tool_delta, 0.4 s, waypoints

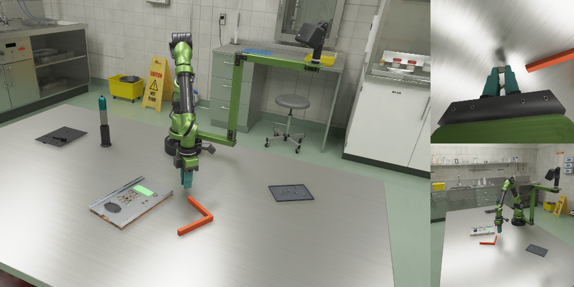R -59 664 1004, 0 100 0, 45 0 -89, 16. Camera 703, 3 44 90, 100 -7 0

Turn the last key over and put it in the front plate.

R462507482500500442497
